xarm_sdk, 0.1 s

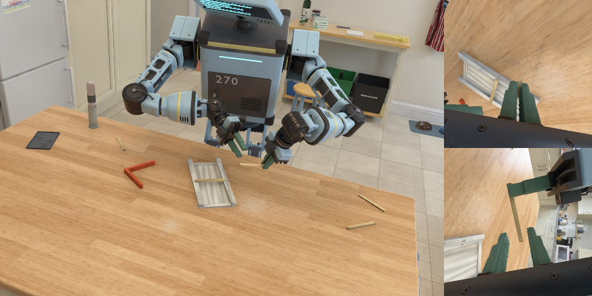R 457 58 929, 70 59 -40, 21 37 91, 30. L 472 152 897, -21 -36 -91, 83 42 -36, 6. Base. Camera 1777 118 1665, -87 -9 -48, -14 99 8
right.set_servo_cartesian([457.2, 58.4, 929.2, 113.8, 7.8, 133.6])
right.set_gripper_position(229)
left.set_servo_cartesian([472.2, 151.7, 896.5, -158.4, 12.0, 121.6])
left.set_gripper_position(43)
base.move(0.0, 0.0, 0.0)

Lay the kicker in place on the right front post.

right.set_servo_cartesian([457.0, 58.6, 929.4, 113.8, 7.8, 133.6])
left.set_servo_cartesian([473.8, 149.2, 897.7, -157.9, 12.0, 122.3])
left.set_gripper_position(0)
base.move(-0.1, -0.1, 0.0)
